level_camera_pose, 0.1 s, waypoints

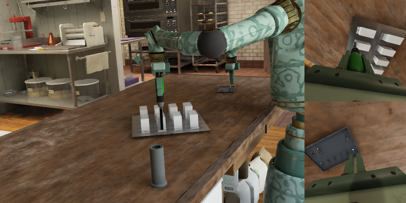R 449 436 2045, 8 99 13, 44 -15 89, 9. L 5 304 1333, -1 100 -1, -6 0 100, 34. Base. Camera 476, -2 25 97, 100 7 0
R612609761508599513544485589009 L501576583499600499494500600034 B500500500

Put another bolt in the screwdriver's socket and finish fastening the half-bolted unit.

R612611761512599511542485590010 L501577583500600500495500600001 B499500500
